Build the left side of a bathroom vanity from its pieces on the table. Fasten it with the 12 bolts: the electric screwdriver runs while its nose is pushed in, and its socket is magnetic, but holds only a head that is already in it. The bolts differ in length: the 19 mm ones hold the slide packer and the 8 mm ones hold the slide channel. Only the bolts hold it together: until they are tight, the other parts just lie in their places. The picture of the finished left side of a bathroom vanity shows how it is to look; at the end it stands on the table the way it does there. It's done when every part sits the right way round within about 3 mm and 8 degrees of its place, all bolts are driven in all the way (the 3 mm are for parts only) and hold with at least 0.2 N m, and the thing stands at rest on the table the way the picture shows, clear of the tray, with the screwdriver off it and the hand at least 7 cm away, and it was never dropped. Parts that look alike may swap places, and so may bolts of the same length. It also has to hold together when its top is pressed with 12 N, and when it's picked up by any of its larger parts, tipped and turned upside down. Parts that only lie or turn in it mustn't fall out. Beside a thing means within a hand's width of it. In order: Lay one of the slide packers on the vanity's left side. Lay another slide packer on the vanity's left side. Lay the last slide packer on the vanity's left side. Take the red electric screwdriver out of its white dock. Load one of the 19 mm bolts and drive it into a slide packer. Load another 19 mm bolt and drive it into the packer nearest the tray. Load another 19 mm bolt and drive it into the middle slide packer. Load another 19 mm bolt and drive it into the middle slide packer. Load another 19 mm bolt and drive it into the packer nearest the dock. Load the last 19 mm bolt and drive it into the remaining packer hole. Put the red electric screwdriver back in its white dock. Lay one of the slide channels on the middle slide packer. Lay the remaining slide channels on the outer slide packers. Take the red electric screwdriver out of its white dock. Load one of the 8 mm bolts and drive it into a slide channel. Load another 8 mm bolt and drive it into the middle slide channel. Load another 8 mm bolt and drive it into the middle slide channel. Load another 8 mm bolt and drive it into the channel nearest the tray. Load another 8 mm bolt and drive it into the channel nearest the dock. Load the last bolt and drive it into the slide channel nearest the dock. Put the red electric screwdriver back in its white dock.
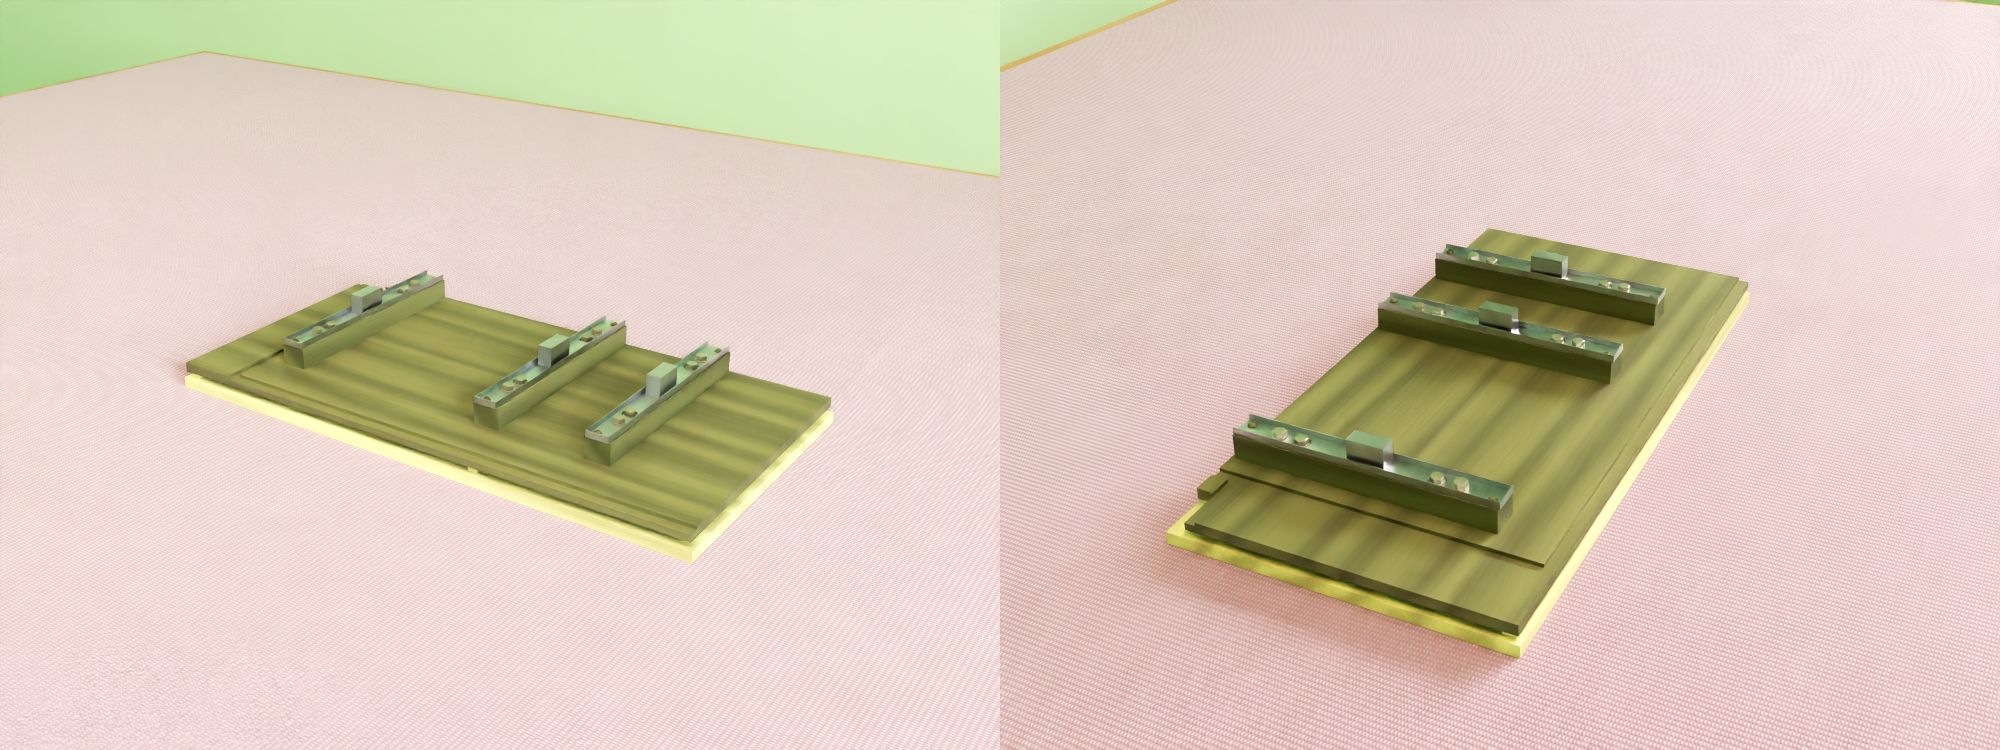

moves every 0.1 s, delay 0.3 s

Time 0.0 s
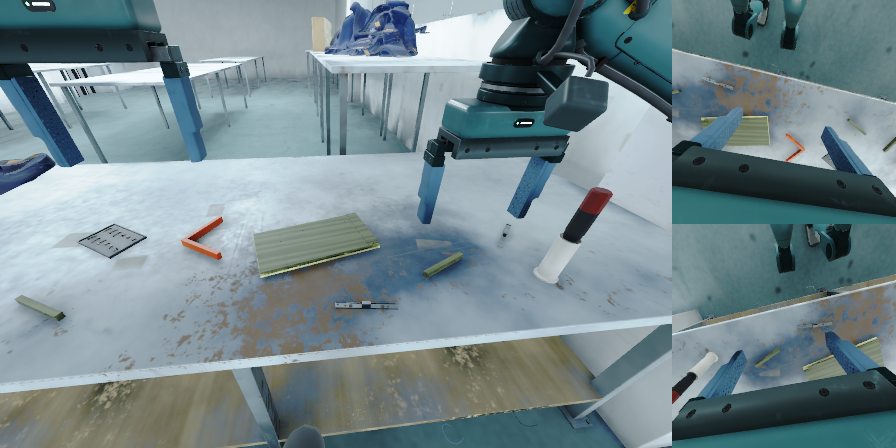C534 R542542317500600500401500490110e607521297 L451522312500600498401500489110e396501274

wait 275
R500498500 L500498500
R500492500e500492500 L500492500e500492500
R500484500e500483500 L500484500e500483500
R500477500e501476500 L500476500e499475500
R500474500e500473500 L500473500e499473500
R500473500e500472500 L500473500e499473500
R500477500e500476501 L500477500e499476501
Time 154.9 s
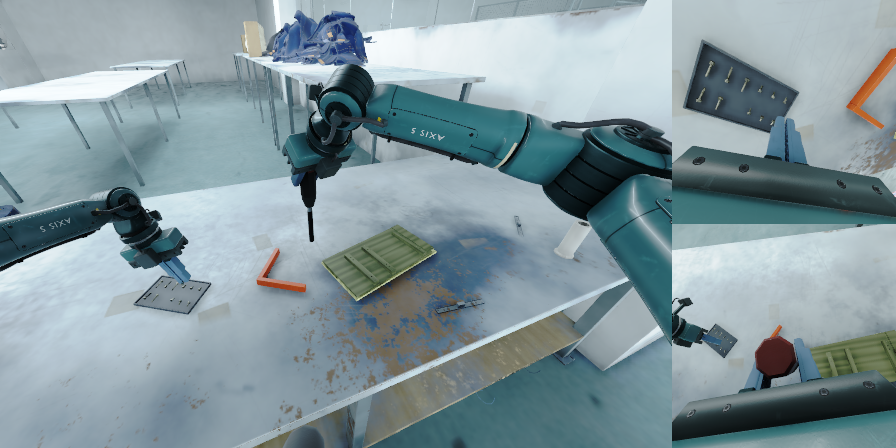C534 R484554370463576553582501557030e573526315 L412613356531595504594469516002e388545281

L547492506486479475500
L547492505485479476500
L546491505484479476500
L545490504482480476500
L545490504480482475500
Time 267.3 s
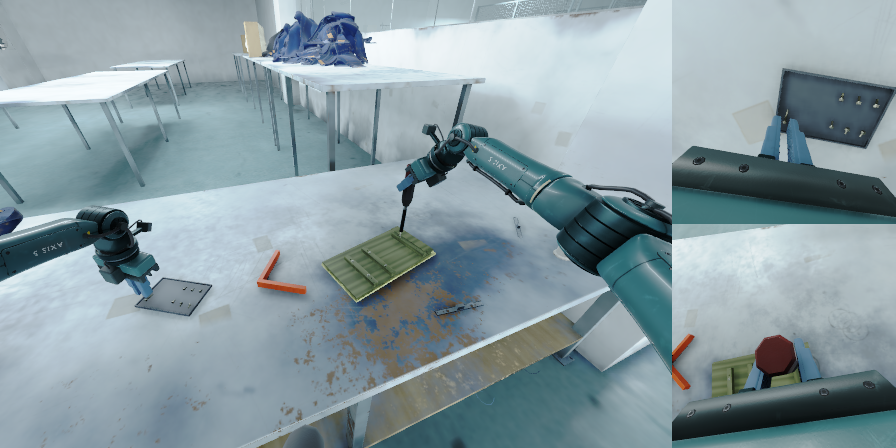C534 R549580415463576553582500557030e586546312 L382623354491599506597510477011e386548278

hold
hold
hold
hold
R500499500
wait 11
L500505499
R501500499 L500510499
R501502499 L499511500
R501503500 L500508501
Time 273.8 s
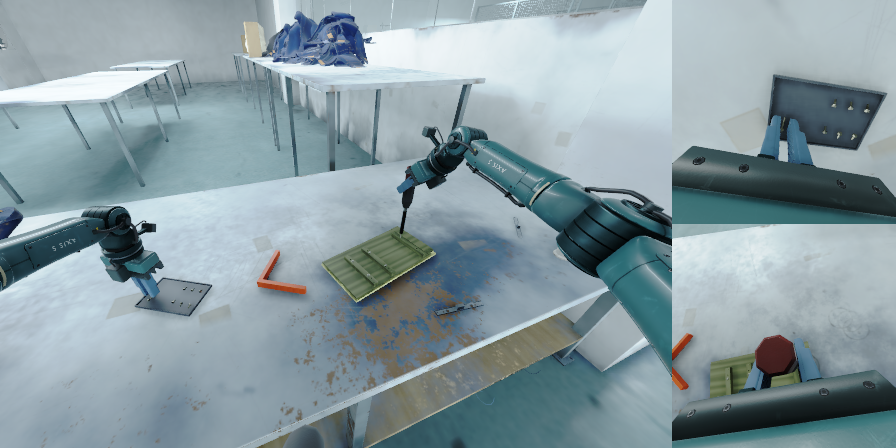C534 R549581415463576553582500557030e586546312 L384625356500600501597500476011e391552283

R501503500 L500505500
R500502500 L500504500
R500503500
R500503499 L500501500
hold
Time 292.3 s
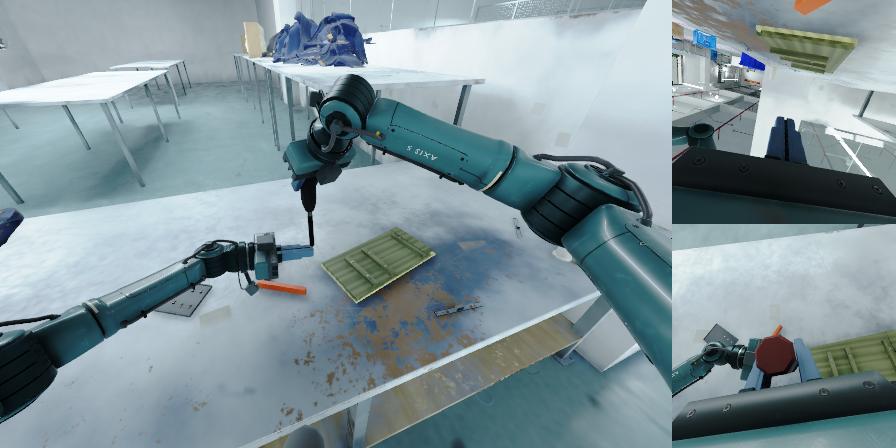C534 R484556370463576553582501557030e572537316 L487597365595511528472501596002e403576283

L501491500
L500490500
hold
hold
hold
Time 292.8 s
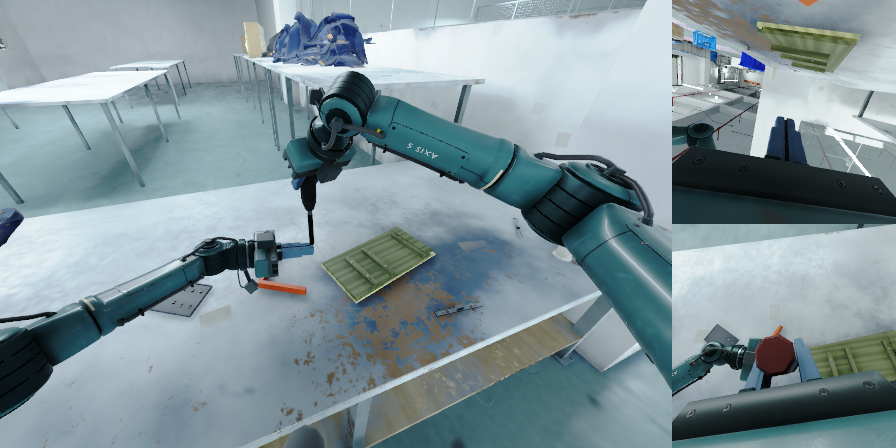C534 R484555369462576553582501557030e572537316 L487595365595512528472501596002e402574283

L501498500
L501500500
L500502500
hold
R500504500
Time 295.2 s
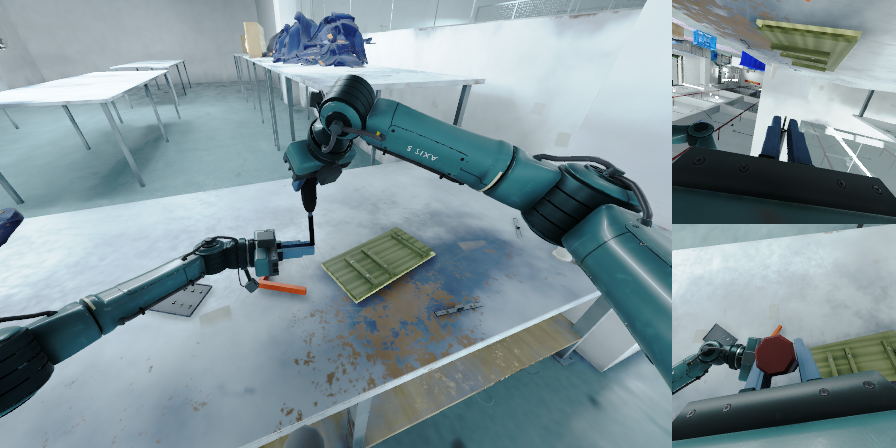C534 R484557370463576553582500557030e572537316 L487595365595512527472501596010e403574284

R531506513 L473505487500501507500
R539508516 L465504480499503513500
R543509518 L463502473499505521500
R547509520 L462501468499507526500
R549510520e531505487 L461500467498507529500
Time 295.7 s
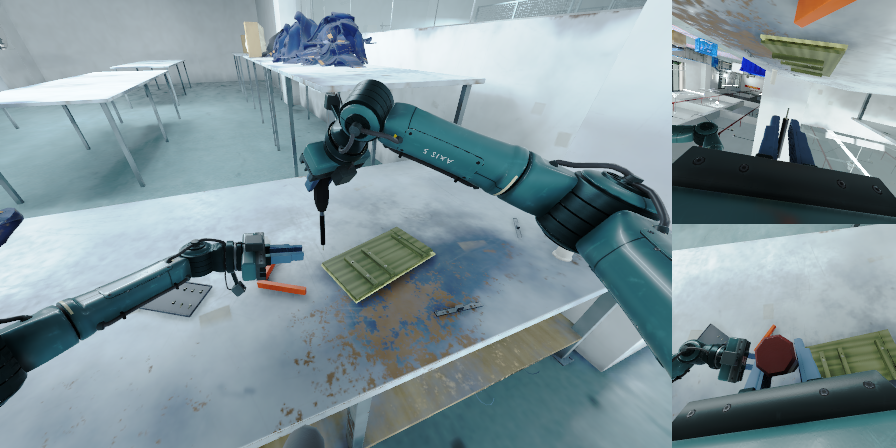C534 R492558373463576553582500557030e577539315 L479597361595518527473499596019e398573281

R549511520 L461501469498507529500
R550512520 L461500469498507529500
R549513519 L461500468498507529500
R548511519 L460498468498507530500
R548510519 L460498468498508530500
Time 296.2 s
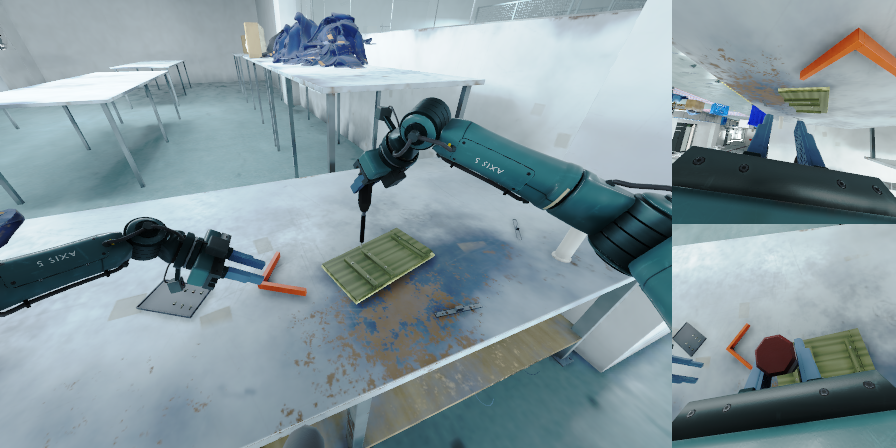C534 R517565384462576553582500557030e593543310 L459598345578560516486492599031e382552273

R549510520 L459497468498508530500
R548511519 L458497469498507529500
R543510517 L461497471498506527500
R538510515501500500500 L465497474498506525500
R529512512 L471497479498505521500
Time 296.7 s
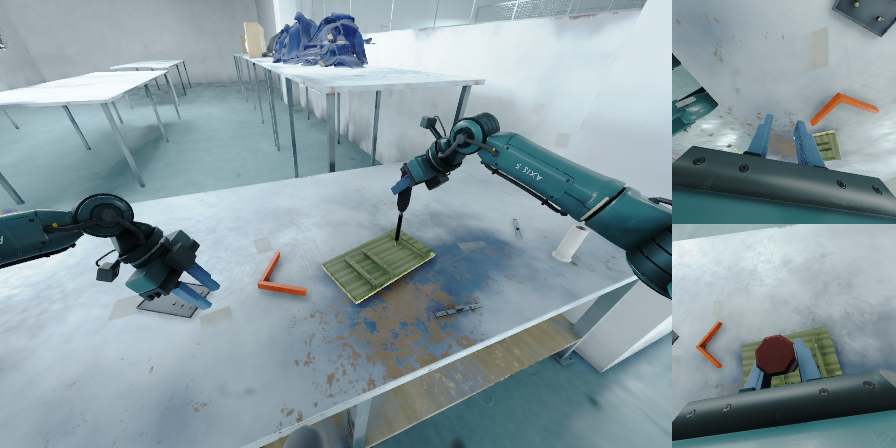C534 R543572394463576553582501557030e602547304 L439597328539592505503493600031e376537264

R520514510 L477497484499504517500
R510513506 L483498489499503512500
R503512502 L488498492499502508500
R501508499
R500505499
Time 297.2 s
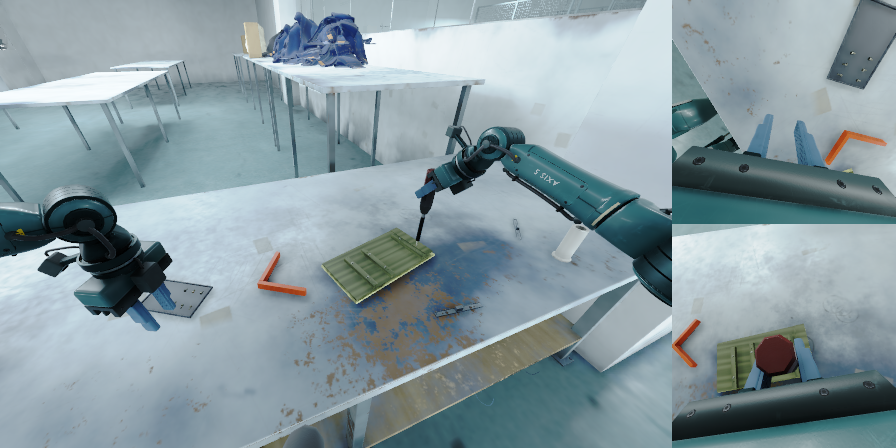C534 R558578401462576554582500557030e604549302 L424595317504600501513498599031e374532259

L500500500
R499500500
R500499500
hold
hold
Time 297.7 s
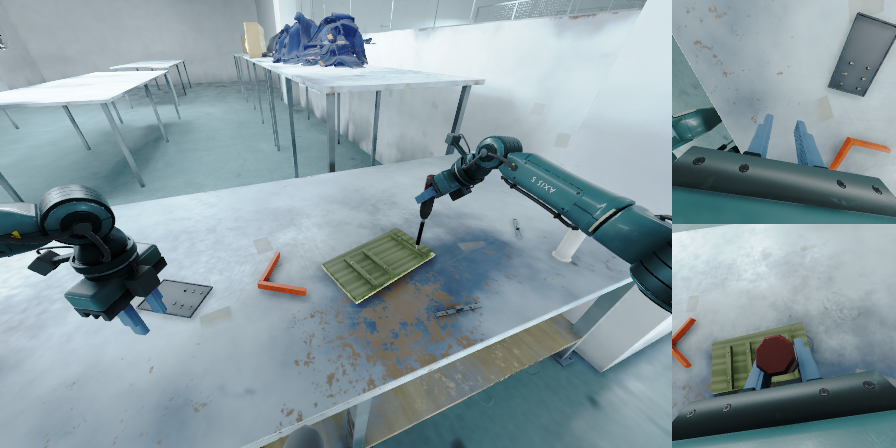C534 R558582402463576554582500557030e604551301 L422595315499600500515500599031e374531258

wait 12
R500500500
hold
R500502500
R500503500
hold
hold
hold
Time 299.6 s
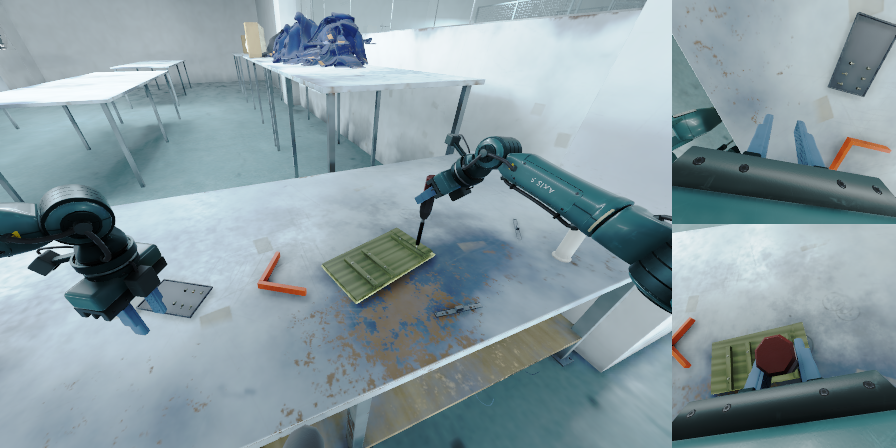C534 R558582402463576554582500557030e604551302 L422595315499600500515500599031e374531258

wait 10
R500501500
R500502500
R500503499
R500502499
R500503500
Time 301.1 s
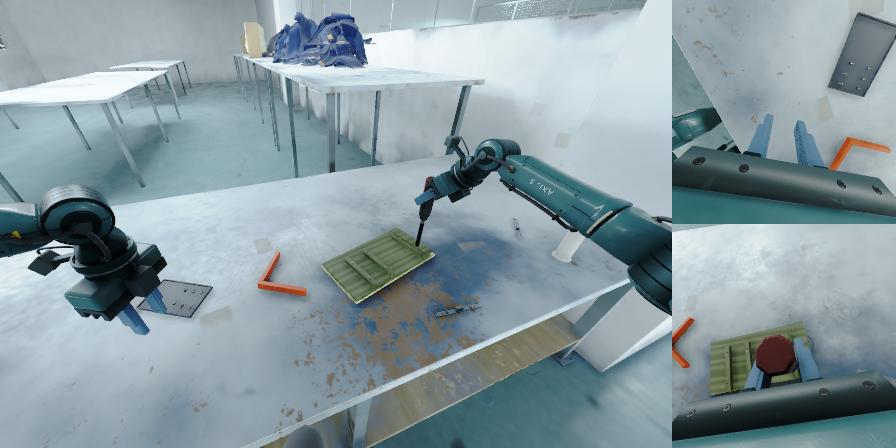C534 R558584402462576554582500557030e604552302 L422595315499600500515500599031e374531258

R500503500
R500503500
R500503499
hold
hold
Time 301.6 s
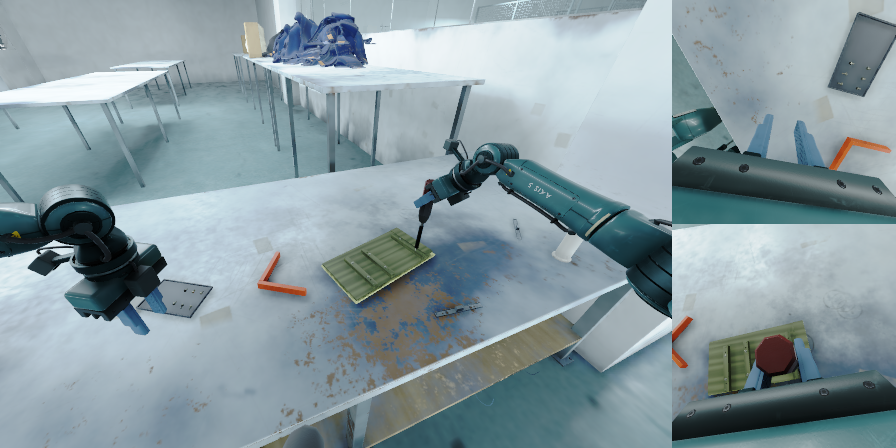C534 R558585402462576554582500557030e604553301 L422595315499600500515500599031e374531258

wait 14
R500502500
R500504500
R500506500
R500507500
R500508501
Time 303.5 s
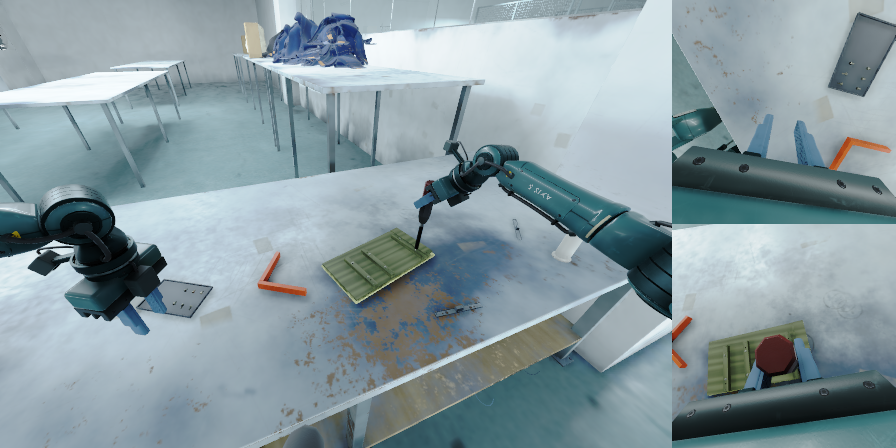C534 R558586402462575554582500557030e604553301 L422595315499600500515500599031e374531258

hold
hold
hold
hold
hold
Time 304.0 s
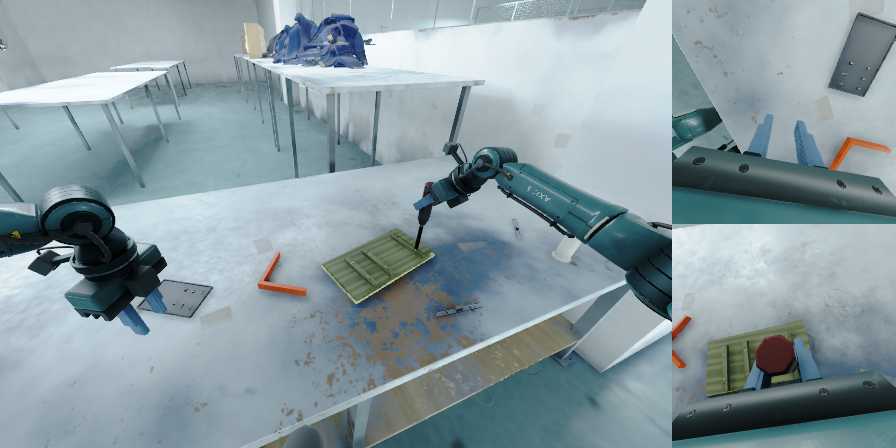C534 R558587402462575554582500557030e604553302 L422595315499600500515500599031e374531259

hold
hold
hold
hold
hold
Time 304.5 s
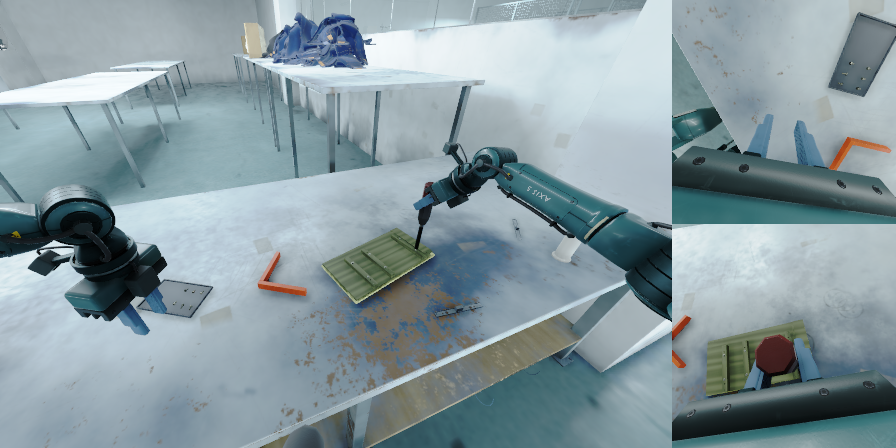C534 R558587402462575554582500557030e604553302 L422595315499600500515500599031e374531259

hold
R500506501
hold
R501506500
hold
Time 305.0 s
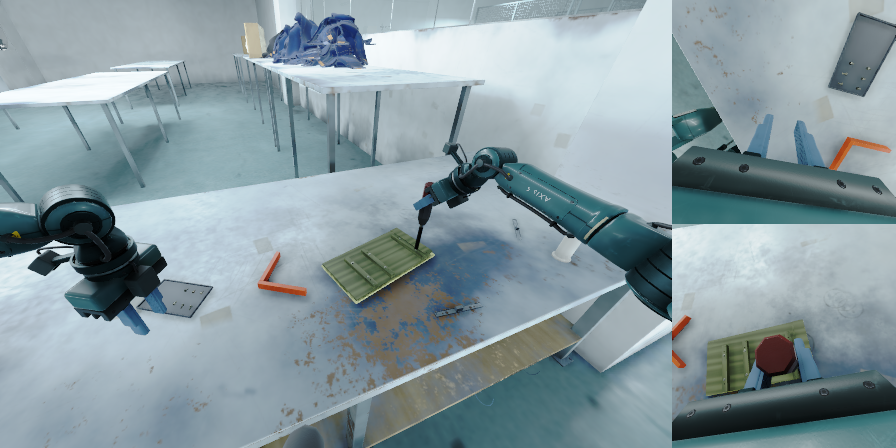C534 R558587402462575554582500557030e604553302 L422595315499600500515500599031e374531259

R500506500
hold
hold
hold
hold
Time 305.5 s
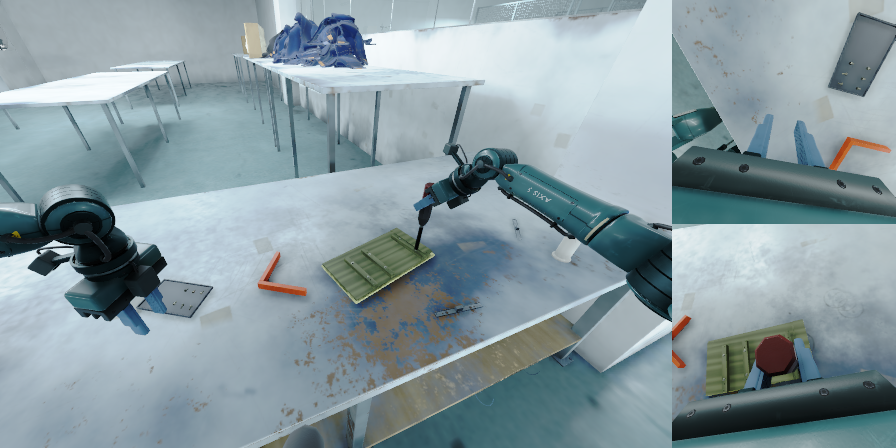C534 R559587402462575554582500557030e604554301 L422595315499600500515500599031e374531259

hold
R500506501
hold
hold
R500506500
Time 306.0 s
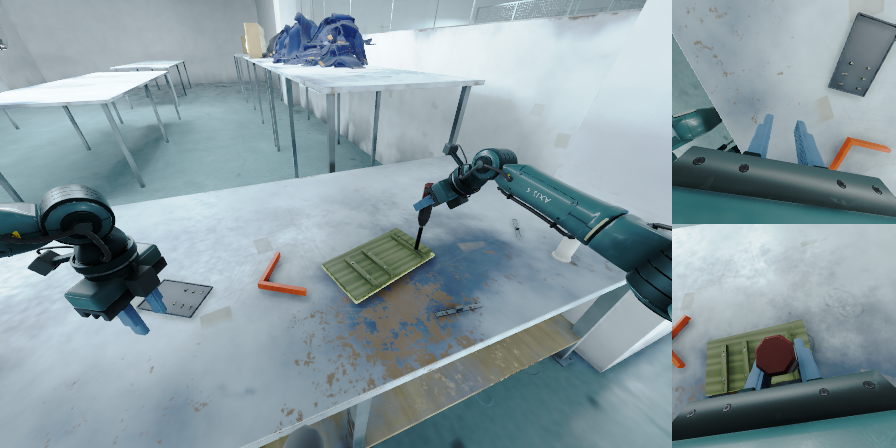C534 R558587402462575554582500557030e604554301 L422595315499600500515500599031e374531259

hold
hold
hold
hold
hold
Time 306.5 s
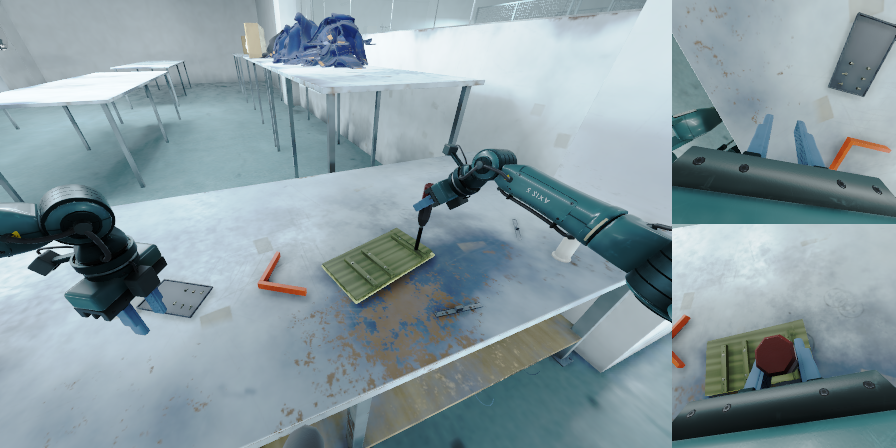C534 R558588402462575554582500557030e604554301 L422595315499600500515500599031e374531259

hold
hold
R500506500
hold
hold
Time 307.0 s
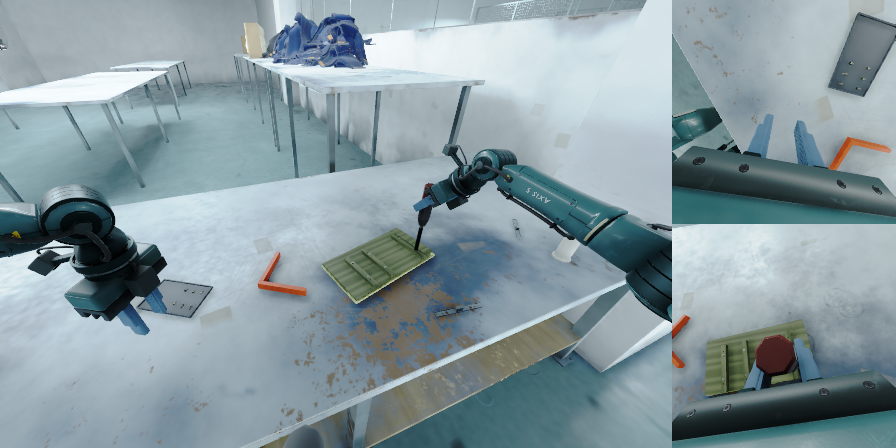C534 R558588402462575554582500557030e604554301 L422595315499600500515500599031e374531259

R500506501
hold
hold
hold
hold
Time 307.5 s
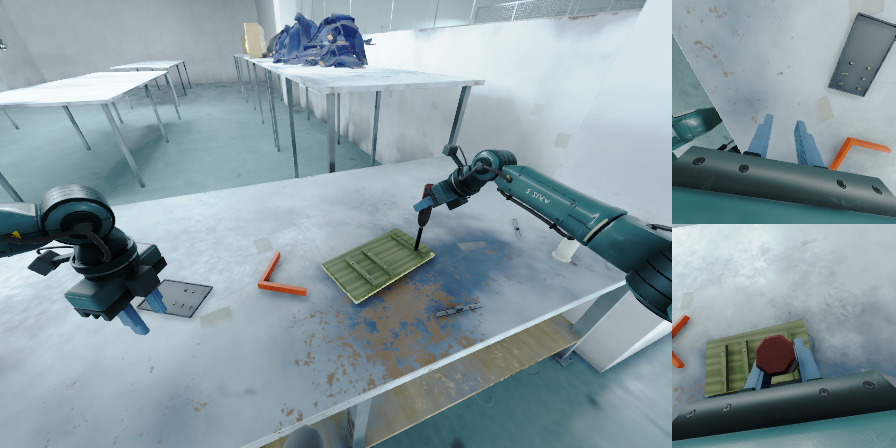C534 R558588402462575554582500557030e604554301 L422595315499600500515500599031e374531259

hold
hold
hold
R500506501
hold
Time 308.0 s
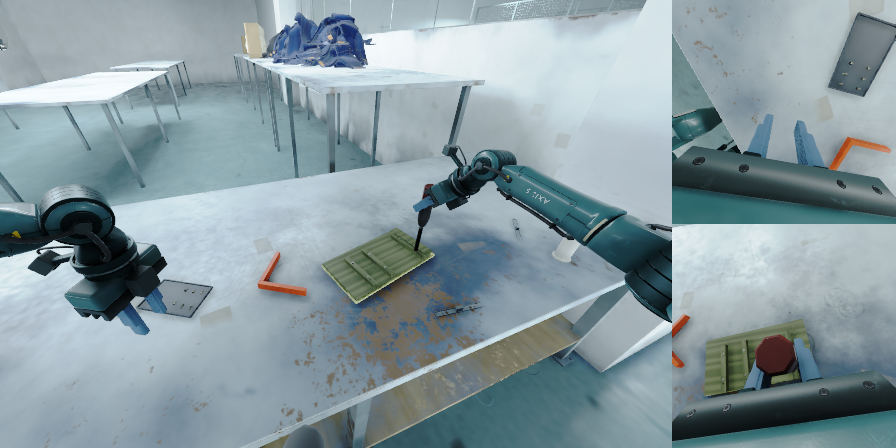C534 R558588402462575554582500558030e604554301 L422595315499600500515500599031e374531259

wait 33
R500505500
R502502498501500501500
R504498495503500502500
R508498490508500506500
R512500484512500509500
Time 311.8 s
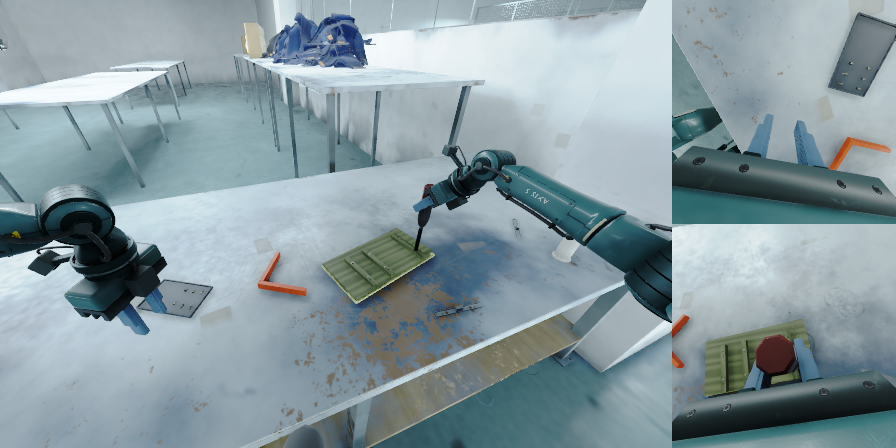C534 R558588402462575554582500557030e604554301 L422595315499600500515500599031e374531259

R514501480515500511500
R514503479516500511500
R514504479516500511500
R514505480514500510500
R510502486509500507500
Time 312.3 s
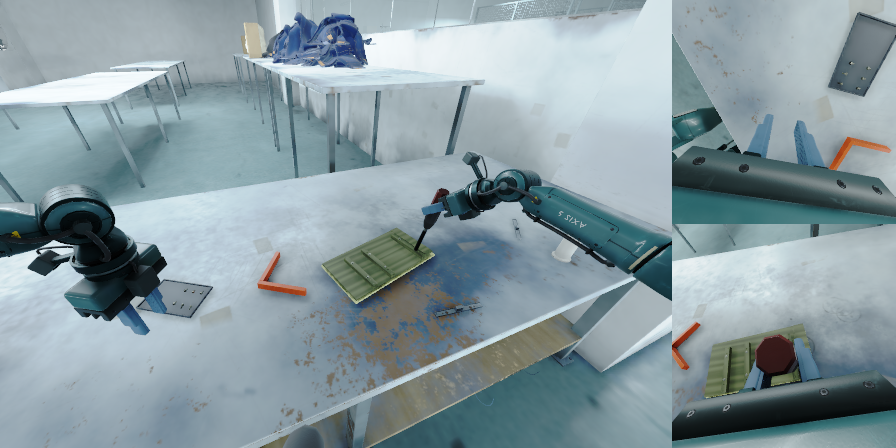C534 R563587396454560565582501557030e616558289 L422595315499600500515500599031e374531259

R507498492504500503500
R504492496
R503487496500500499500
R501484495499500499500
R497483493498500499500
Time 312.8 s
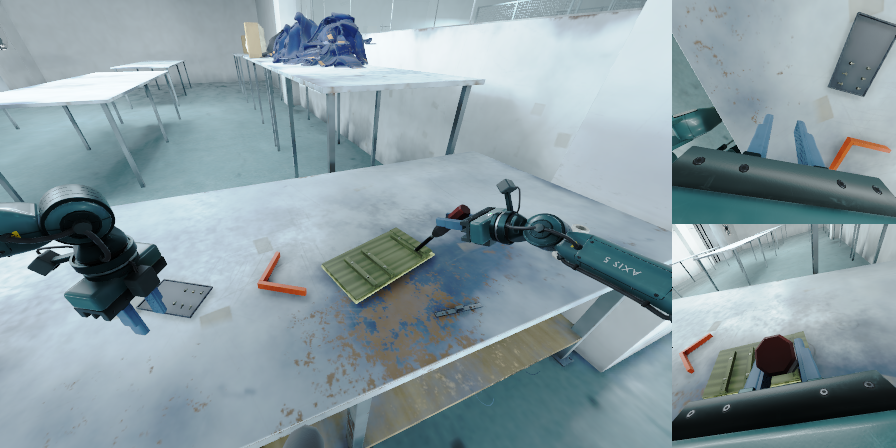C534 R569588387446537576582501557030e624561274 L422595315499600500515500599031e374531258

R490482485496501498500
R481479475494501496500
R475478467492501495500
R474478465491501494500
R472477464490502494500
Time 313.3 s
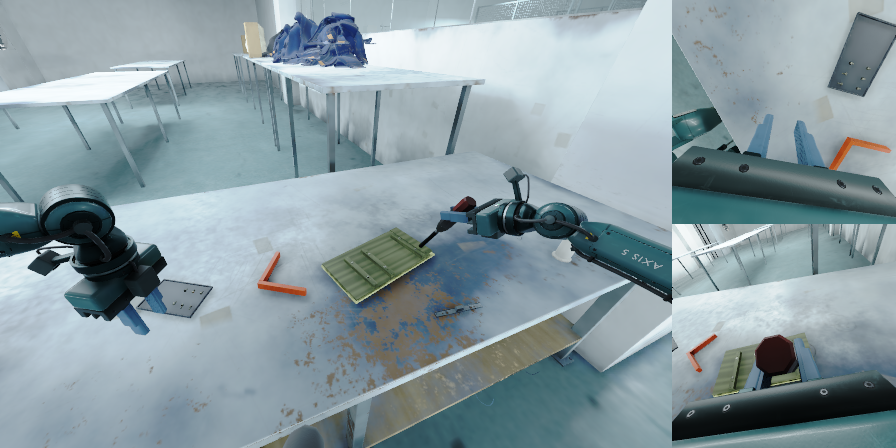C534 R568581383448541575582501557030e627556272 L422595315499600500515500599031e374531258

R471477464490502494500
R469477463490501494500
R470478463490501494500
R471479464491501494500e490493522
R474480467491501495500 Le501497500
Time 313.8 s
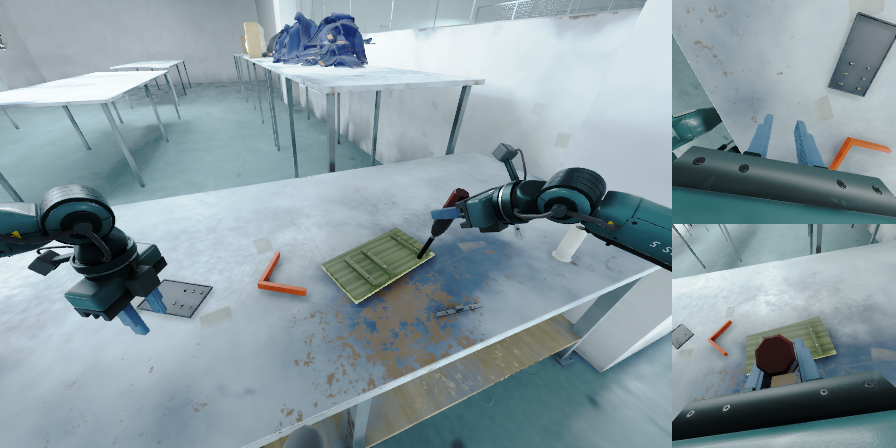C534 R555570365455558569584501554030e628549271 L422595315499600500515500599031e374531258

R478482472492501495500
R482484477494500496500
R487491483495500497500
R492493490
R495496495498500500500
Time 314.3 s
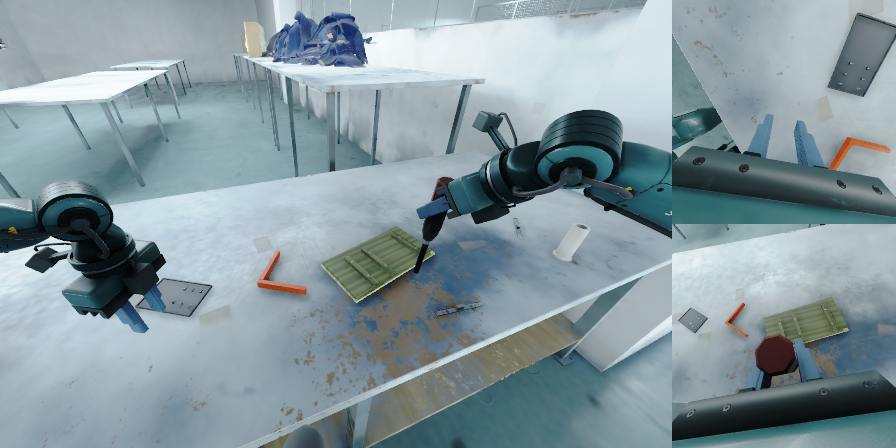C534 R541558348464572560586500552030e624544281 L422594315499600500515500599031e374529258

hold
hold
hold
hold
hold
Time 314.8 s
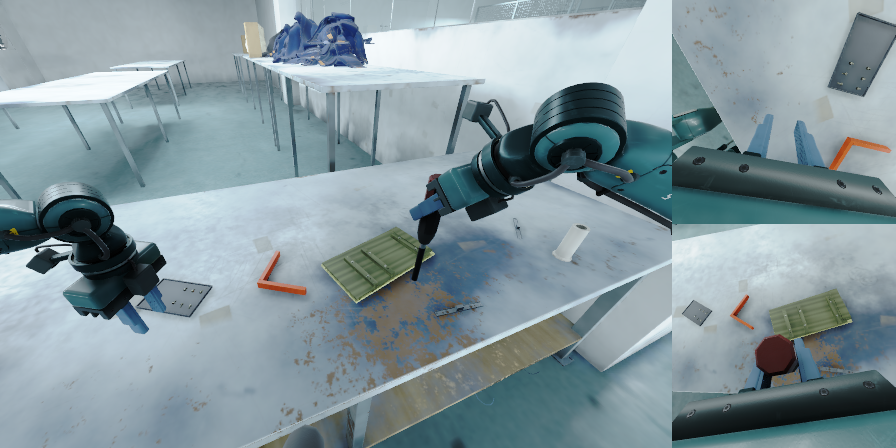C534 R537555343466576556586500551030e620543286 L422594315499600500515500599031e374530258

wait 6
B500500503
B500500515
B500500533
B500500550
B500500559
R500499499 B500500562
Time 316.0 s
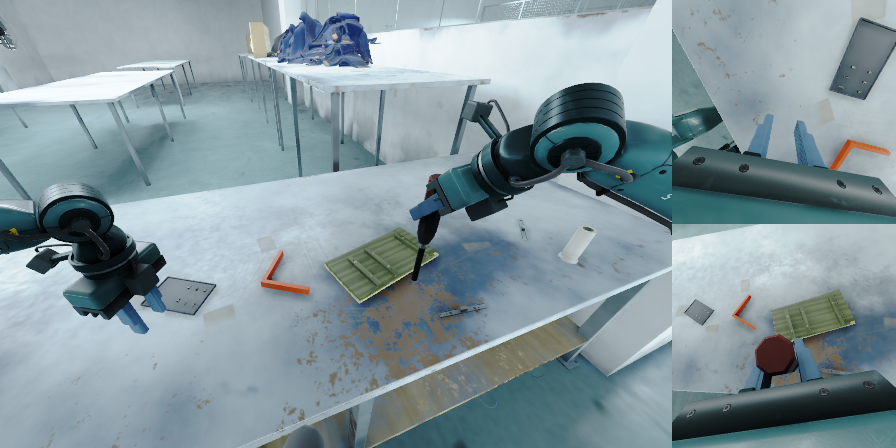C534 R537556343466575556586501552030e621543285 L421594315499600500515500599031e374530260

B500500556
B500500544
B500500525
B500502508
B500509499
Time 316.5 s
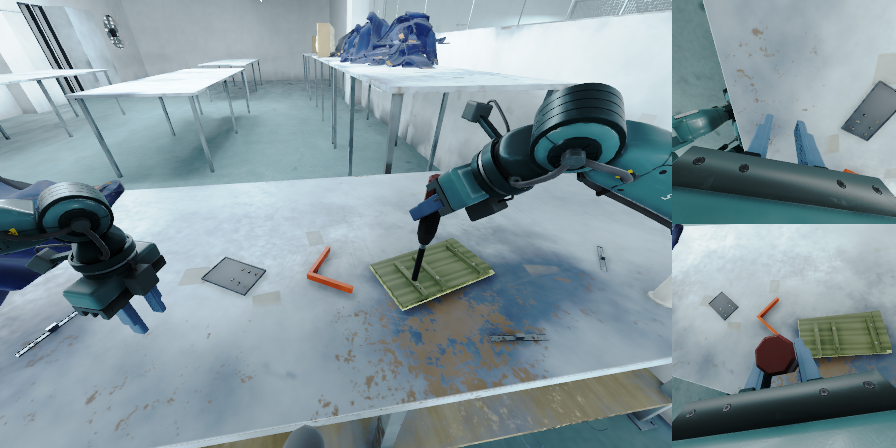C534 R537555343466576556586501552030e622543284 L422594315499600500515500599031e375530260

B499518498
B499524500
B499525500
B499521500
B500512500
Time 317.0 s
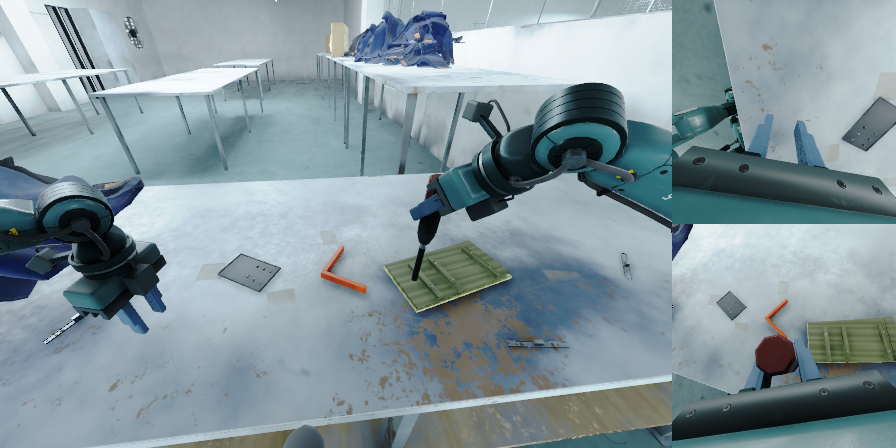C534 R537556343466575556586501552030e622543286 L422594315499600500515500599031e375530258

hold
hold
hold
hold
hold
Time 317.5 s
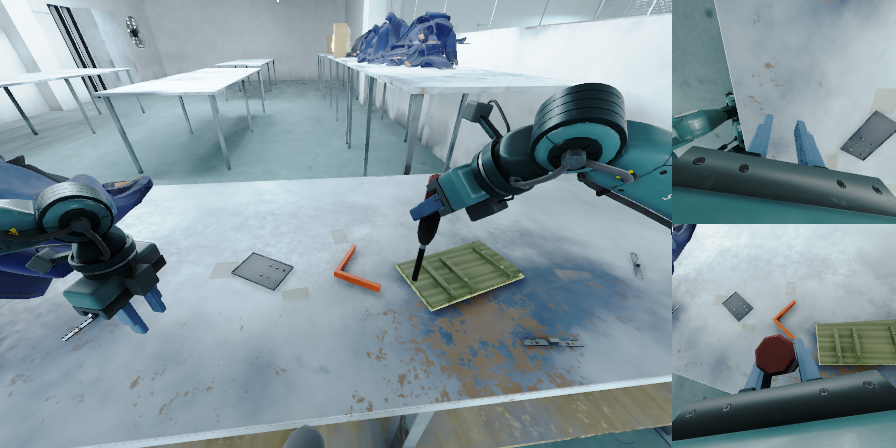C534 R537555343466576556586500551030e620543286 L422594315499600500515500599031e374530258

hold
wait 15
L500500500500500500495
L495501502500504500500
L488504505500510500500
L476508509500519500500
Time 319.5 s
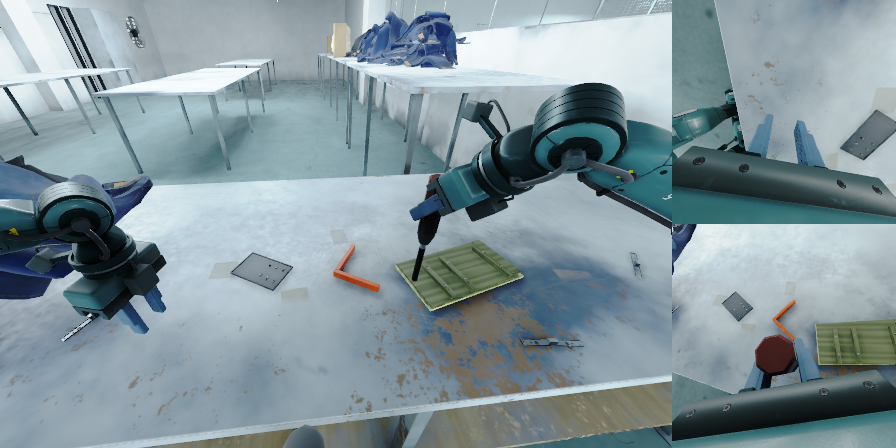C534 R537555343466576556586501552030e620543286 L422594315499600500515500599031e374530258

L466512514500527500500
L457514518500534500500
L452516520500538500500
L451516521500540501500
L450516520500541501500
